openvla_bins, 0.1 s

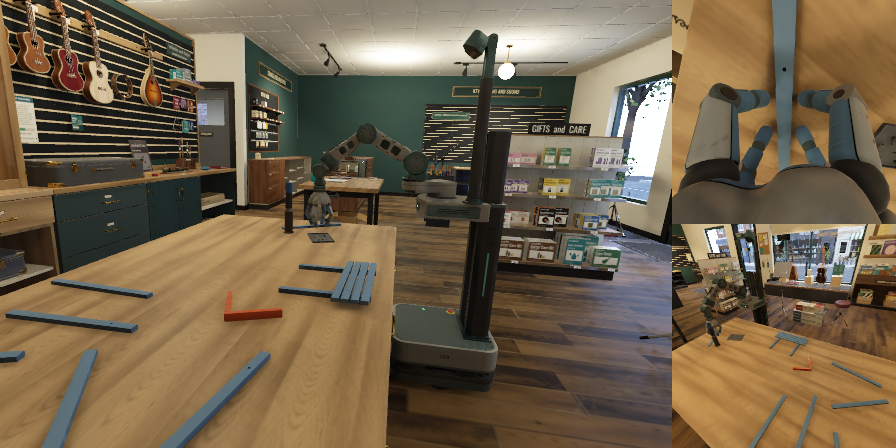R -86 -6 1799, -3 98 21, -35 19 -92, 56, tips 0 -38 157, 37 0 158, 0 37 158, -37 0 157. Base. Camera 398, 4 -98 -21

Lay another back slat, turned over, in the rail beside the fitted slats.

128 128 128 128 128 128 85 128 129 128 126 128 128 128 126 129 130 128 128 128 128 128
